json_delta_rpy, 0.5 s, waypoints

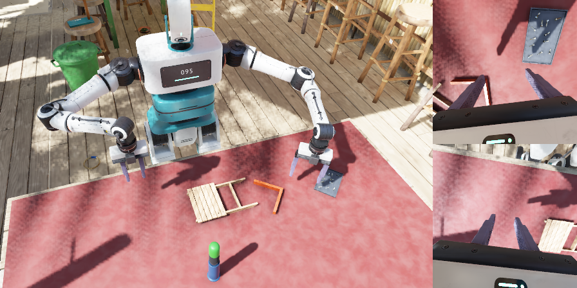R 371 -280 168, 0 0 -100, 0 100 0, 49. L 524 402 86, 0 -7 -100, 56 83 -6, 105. Base. Camera 1231 -249 1186, -66 23 -72, 32 95 1

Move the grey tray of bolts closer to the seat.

{"right": {"position": {"x": -0.3, "y": 0.1, "z": -0.1}, "rotation": {"roll": 0.0, "pitch": 0.2, "yaw": 0.0}}, "left": {"position": {"x": 5.3, "y": 106.6, "z": 1.6}, "rotation": {"roll": 3.5, "pitch": -0.2, "yaw": -10.0}, "grip": 0.93}, "base": {"forward": -0.2, "left": 0.0, "turn_left": 0.0}}
